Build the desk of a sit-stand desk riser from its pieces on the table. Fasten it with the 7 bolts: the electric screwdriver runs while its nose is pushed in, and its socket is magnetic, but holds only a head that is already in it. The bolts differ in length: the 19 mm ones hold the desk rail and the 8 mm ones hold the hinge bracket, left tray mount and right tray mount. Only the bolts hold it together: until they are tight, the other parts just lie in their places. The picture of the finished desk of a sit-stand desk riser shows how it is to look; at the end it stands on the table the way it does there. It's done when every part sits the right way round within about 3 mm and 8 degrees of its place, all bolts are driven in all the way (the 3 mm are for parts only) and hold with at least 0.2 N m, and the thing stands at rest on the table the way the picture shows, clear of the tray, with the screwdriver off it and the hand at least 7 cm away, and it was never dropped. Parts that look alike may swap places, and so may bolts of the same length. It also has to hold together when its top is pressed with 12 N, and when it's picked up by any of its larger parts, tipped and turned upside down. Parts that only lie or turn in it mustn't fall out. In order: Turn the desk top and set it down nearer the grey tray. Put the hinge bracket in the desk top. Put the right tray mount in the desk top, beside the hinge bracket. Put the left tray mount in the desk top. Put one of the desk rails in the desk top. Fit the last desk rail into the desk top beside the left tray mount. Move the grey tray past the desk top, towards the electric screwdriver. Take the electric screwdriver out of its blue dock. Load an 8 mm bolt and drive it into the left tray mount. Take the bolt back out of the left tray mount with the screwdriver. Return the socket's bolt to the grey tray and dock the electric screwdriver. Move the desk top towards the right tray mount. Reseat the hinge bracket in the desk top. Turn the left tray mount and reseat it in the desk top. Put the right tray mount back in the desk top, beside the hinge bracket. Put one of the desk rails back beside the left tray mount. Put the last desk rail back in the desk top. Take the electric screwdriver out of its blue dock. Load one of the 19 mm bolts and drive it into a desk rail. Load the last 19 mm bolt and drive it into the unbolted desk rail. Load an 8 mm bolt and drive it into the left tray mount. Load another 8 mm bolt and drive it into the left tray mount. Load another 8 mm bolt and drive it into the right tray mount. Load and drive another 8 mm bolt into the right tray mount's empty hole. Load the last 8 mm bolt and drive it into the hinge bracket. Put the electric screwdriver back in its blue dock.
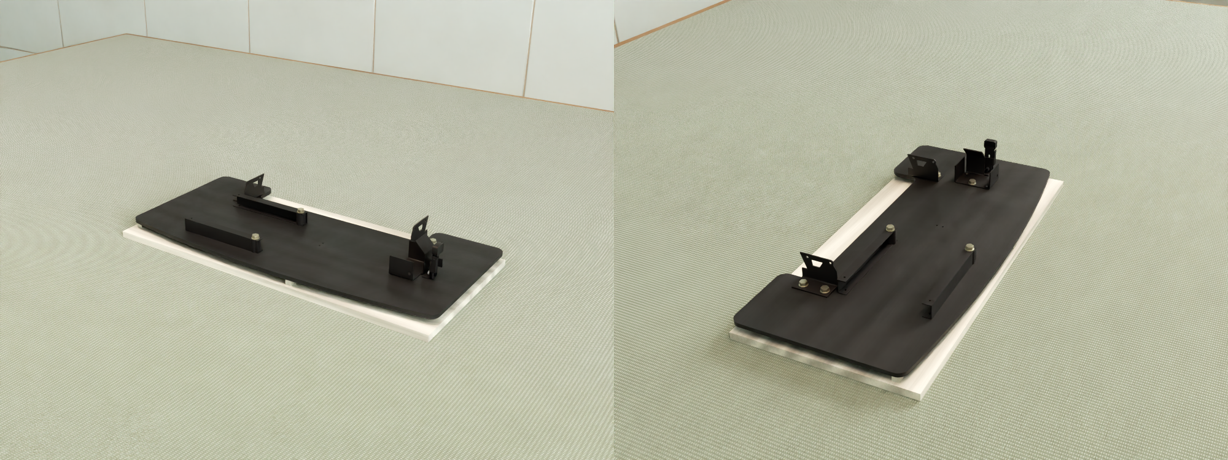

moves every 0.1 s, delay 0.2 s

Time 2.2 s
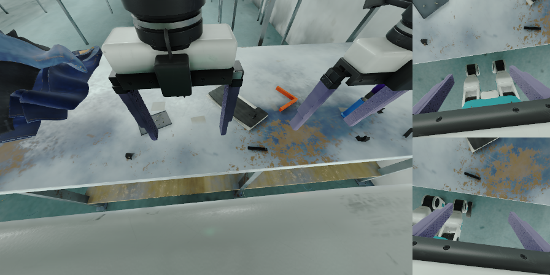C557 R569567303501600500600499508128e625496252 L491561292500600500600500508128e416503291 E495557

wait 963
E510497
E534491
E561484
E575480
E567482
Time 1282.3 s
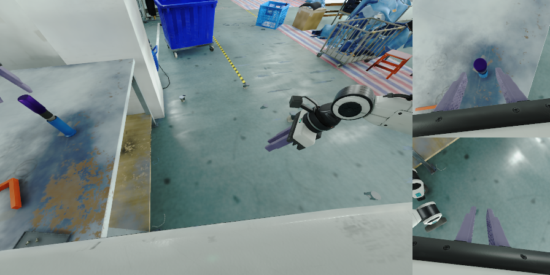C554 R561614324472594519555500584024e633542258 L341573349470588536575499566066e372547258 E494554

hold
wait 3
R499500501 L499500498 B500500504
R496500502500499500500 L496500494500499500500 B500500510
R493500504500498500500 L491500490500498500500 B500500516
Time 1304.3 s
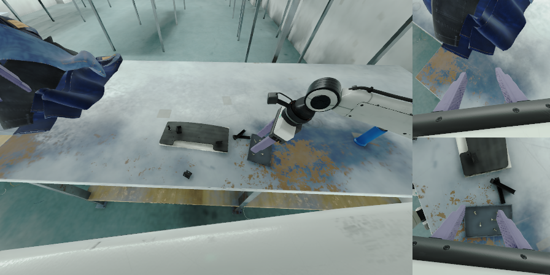C554 R548616329476596515548499587073e626549272 L341572349469588536575499566066e372546259 E494554

R457502518499493494520
R457503517499493495500e455502536
R458503516499493495515
R459502516499493495500
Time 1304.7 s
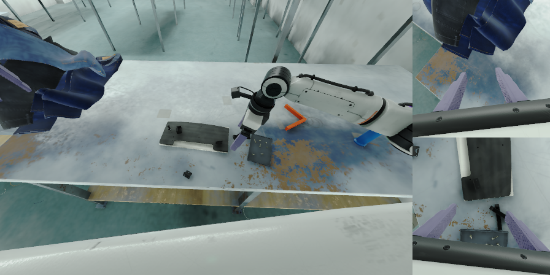C554 R529617337483598509538498592113e608554291 L341572349469588536575499566066e372546259 E494554

R459502516498493495500
R458502516498493495500
R456502515499493495500
R456503515499493495500
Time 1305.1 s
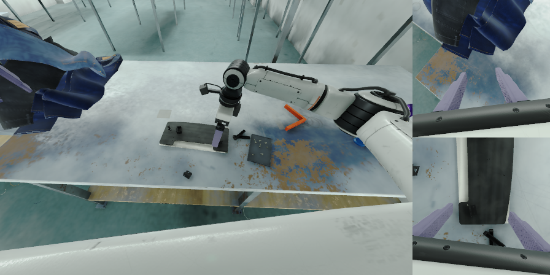C554 R511618344490599504528499596128e586554304 L341573349469588536575499566066e372547258 E494554

R459503516499494495500
R467502513500495496500
R477502509500496497500
R487501506
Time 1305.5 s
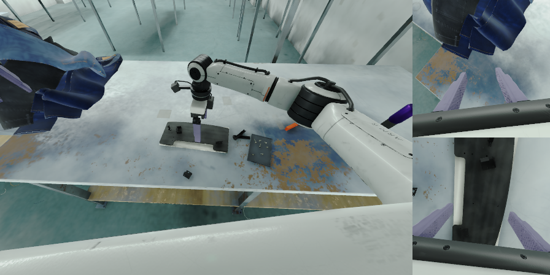C554 R492620351498600500518500598128e559552310 L341573349469588536575499566066e372546258 E494554

hold
hold
hold
hold
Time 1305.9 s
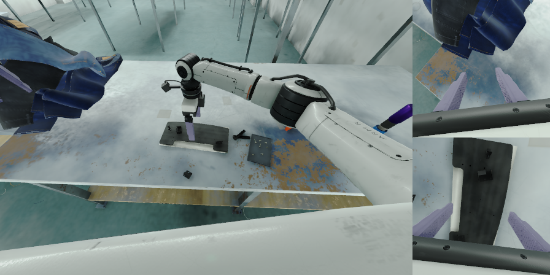C554 R487620353500600500515500599128e548551309 L341573349470588536575499566066e372546258 E494554

hold
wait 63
R500503500
R500512501
R501519501
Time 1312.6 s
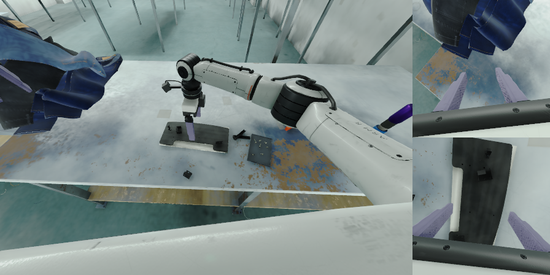C554 R487620353500600500516500599128e549551309 L341573349470588536575499566066e372546258 E494554

R501520500
R500516500
R500511500
R500507501
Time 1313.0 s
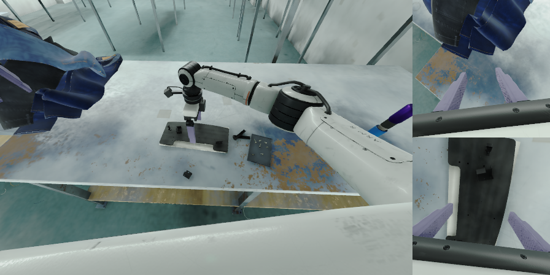C554 R488627353500600500516500599128e548554308 L341573349470588536575499566066e372546258 E494554

R500505500
R500504500
hold
R500501500
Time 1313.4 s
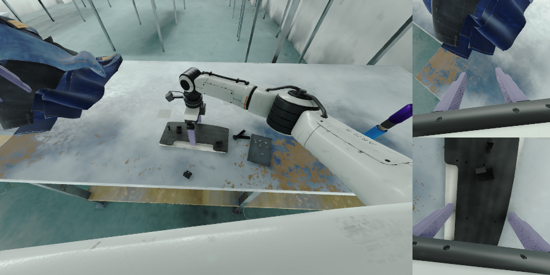C554 R488631353500600500516500599128e547556308 L341573349470588536575499566066e372546258 E494554

R500500500501500500460
hold
R500500500500500500500
hold
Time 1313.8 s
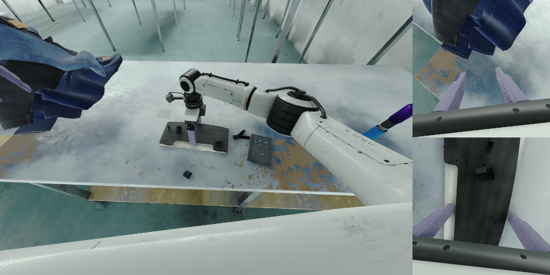C554 R488631353500600501516499599128e547557308 L341573349470588536575499566066e372546258 E494554

hold
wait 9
R500498500
R500491501e501492503
R500483500
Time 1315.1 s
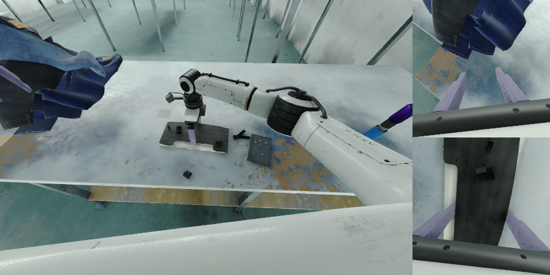C554 R488631353500600501516499599115e548557308 L341573349470588536575499566066e372546258 E494554

R500476497500498500500
R500475490500494500500
R501482477499487500500
R502492466499481500500
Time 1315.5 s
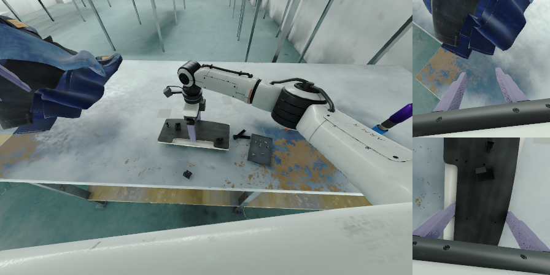C554 R488623352500600501513499599115e549553309 L341572349470588536575499566066e372546259 E494554

R502500464499480500500
R501507470499483500500
R500515483499490500500
R500520494
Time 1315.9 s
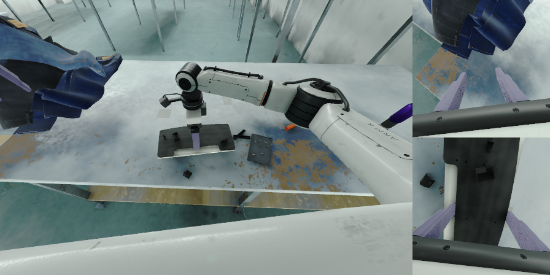C554 R488621339499600501486499599115e557553310 L341572349470588536575499566066e372546259 E494554

R500518499
R500513500
R500509500
R500505501
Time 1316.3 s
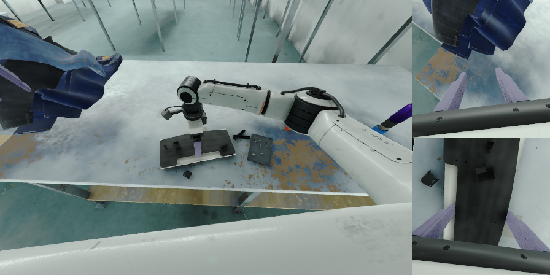C554 R488628336499600500481500598115e559557308 L341572349470588536575499566066e372546259 E494554

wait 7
R500500500500500500514
hold
hold
hold
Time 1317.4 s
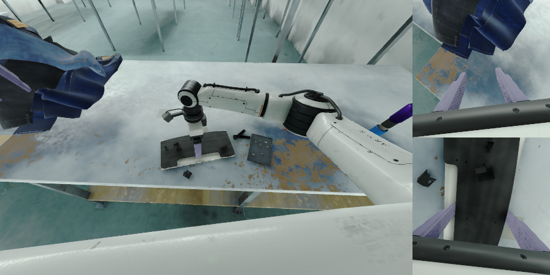C554 R488631336500600501481499598115e558558308 L341572349470588536575499566066e372546259 E494554

hold
hold
R500498500e500495501
R500489500
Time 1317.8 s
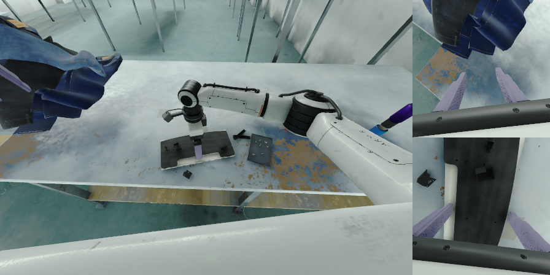C554 R488631336499600501481499598128e558558308 L341572349470588536575499566066e372546259 E494554

R499478500
R499469499
R500465499
R501470499
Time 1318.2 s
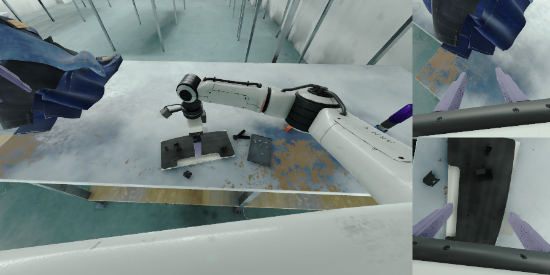C554 R488624336499600501481499598128e558555309 L341573349470588536575499566066e372546258 E494554

R500479500
R500491500
hold
R500500500
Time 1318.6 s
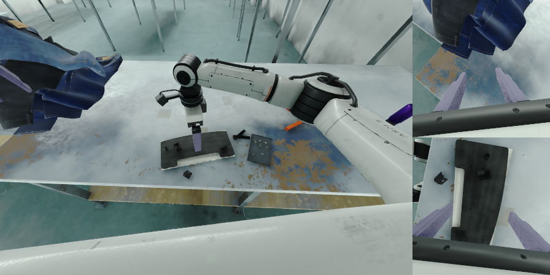C554 R488613336499600501481499598128e559550310 L341573349470588536575499566066e372546259 E494554

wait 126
R497501499500499501467
R490502498498494504500
R481504496497488508460
R471507495495483512460
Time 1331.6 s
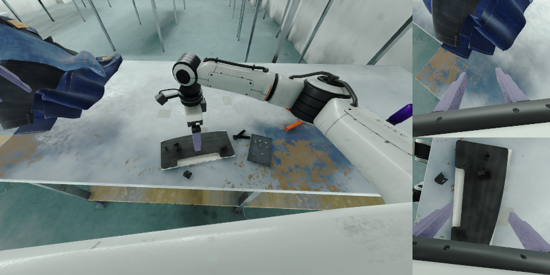C554 R488613336499600501480499598128e559550310 L341572349470588536575499566066e372546259 E494554

R467508494494482514460
R472506494496485512460
R481504495498490508460
R491501498499495504469
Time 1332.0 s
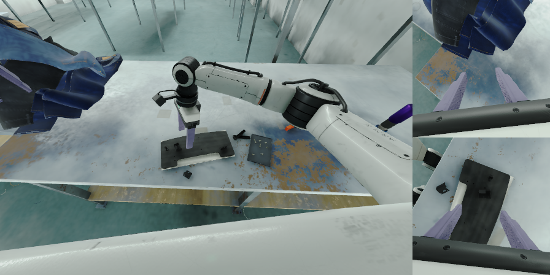C554 R476615334484598491458501591088e556554309 L341572349470588536575499566066e372546258 E494554

hold
hold
hold
hold
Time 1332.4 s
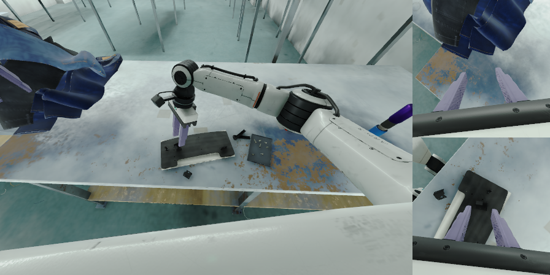C554 R471616332478597487449500586046e554556308 L341572349470588536575499566066e372546259 E494554

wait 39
R499503500
R497510499
R496514498e498504499
R497513498500501501500
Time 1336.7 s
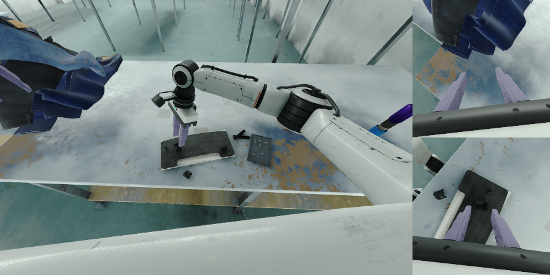C554 R471617332477597487450500586046e554556308 L341572349470588536575499566066e372546259 E494554

R498511499
R498509499500500500500
R498508499
R499508499
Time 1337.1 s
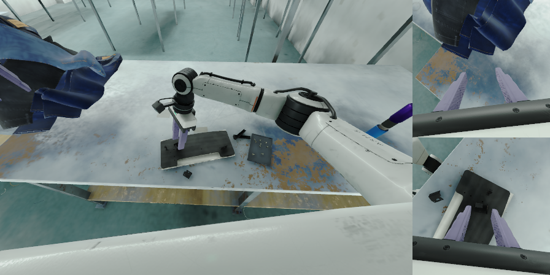C554 R470621332477596487450499587046e553558308 L341572349470588536575499566066e372546259 E494554

R499508499
R498507499
R498507499
R499506499
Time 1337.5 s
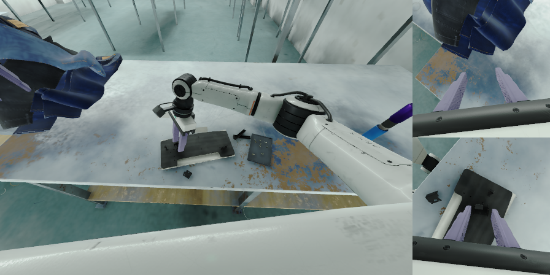C554 R469625331477596487450500587046e552559307 L341572349470588536575499566066e372546259 E494554

R499504499
hold
hold
R500500500500500500460
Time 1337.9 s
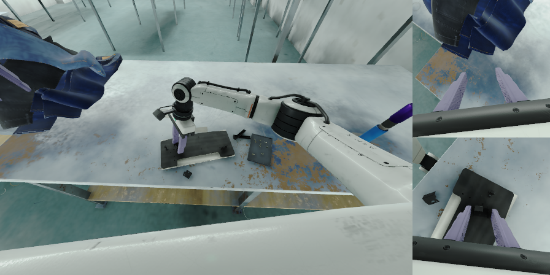C554 R469628331477596487450500587046e552561307 L341572349470588536575499566066e372546259 E494554

R500500500500500500460
R500500500500500500460
hold
R500500500500500500490
R500500500500500500490
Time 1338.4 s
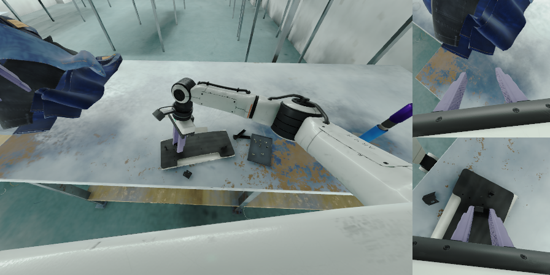C554 R468628331477596487450500587033e551561307 L341572349470588536575499566066e372546259 E494554

R501500500500500500490
hold
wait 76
R501494501
R502486502
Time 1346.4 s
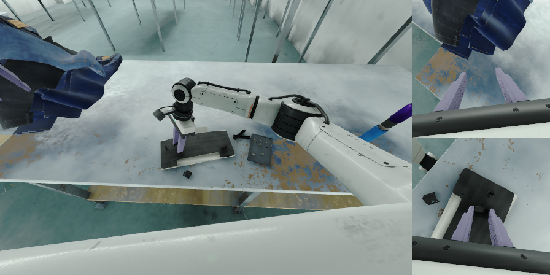C554 R469628331477596487450500587032e552561307 L341572349470588536575499566066e372546259 E494554

R500477501500503500500
R496472500500507500500
R492481498500513500500
R489496496499519500500e499497500
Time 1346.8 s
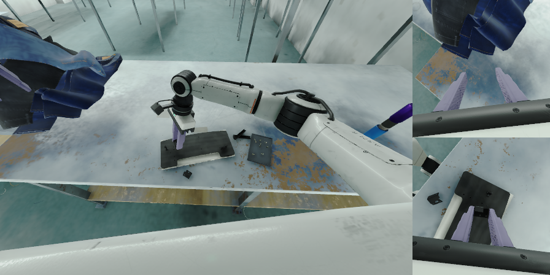C554 R469621331476596488453499588032e553558308 L341572349470588536575499566066e372546259 E494554

R490503495499518500500
R493503496500513500500
R496503498500507500500
hold
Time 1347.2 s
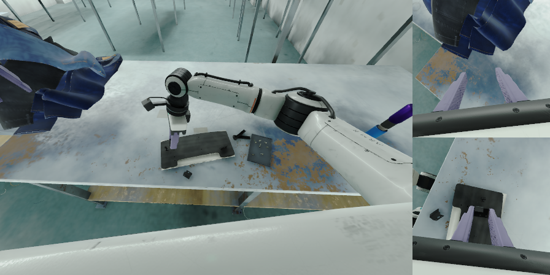C554 R465619330475596493474500597032e552557308 L341573349470588536575499566066e372546259 E494554

hold
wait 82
R500501500501501500500
R500508499
R499515499
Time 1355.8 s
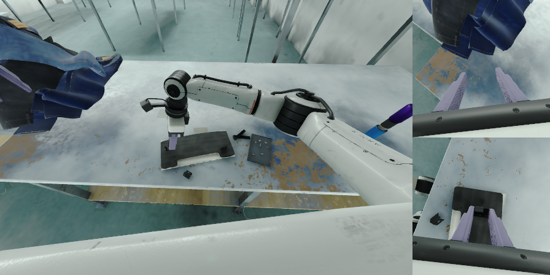C554 R464619329474596495480500598032e552558308 L341572349470588536575499566066e372546258 E494554

R498517499
R497514499
R497510499
R498506500
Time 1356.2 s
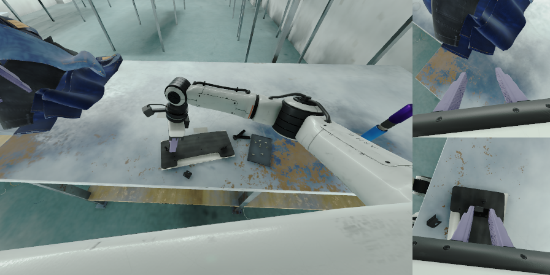C554 R464625329474597496481499598032e552560307 L341572349470588536575499566066e372546258 E494554

R499503500
R499502500
R500502500
hold
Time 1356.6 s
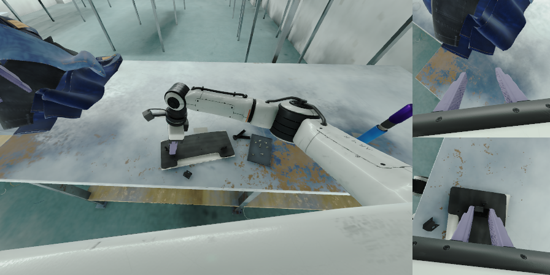C554 R463628329474597496481499598032e551562306 L341572349470588536575499566066e372546259 E494554

R500501501
R500502501
hold
hold
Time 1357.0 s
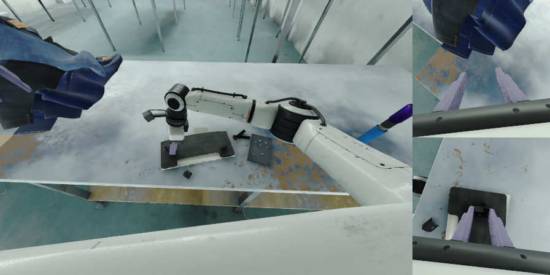C554 R463628329474597496481499598032e550562306 L341572349470588536575499566066e372546259 E494554

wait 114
R500500500500500500514
R500500500500500500509
hold
hold
hold
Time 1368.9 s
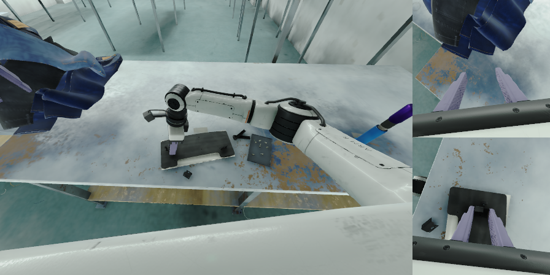C554 R463629329474596496481499598032e551562306 L341572349470588536575499566066e372546259 E494554

R500500500
hold
R501497500
R502493500
